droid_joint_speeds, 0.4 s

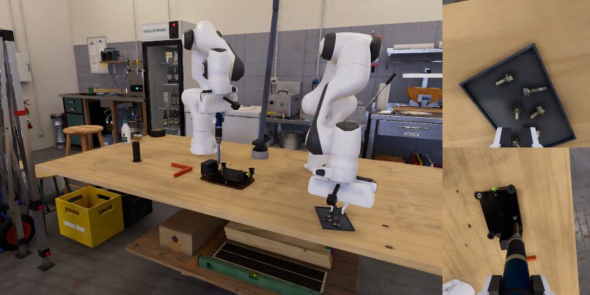R joints 5 1 34 125 -1 54 -35, 473 -21 1045, 0 0 -100, 97 -26 0, 30. L joints -25 29 10 130 -13 22 -193, 575 484 799, 0 0 -100, -15 -99 0, 10. Camera 1516 540 1229, -86 -45 -25, -47 88 0

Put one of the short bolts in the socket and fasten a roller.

[0.01, 0.03, 0.00, 0.03, -0.02, -0.05, 0.02, 1.00, 0.02, 0.10, -0.03, -0.04, -0.04, -0.07, 0.03, 0.88]
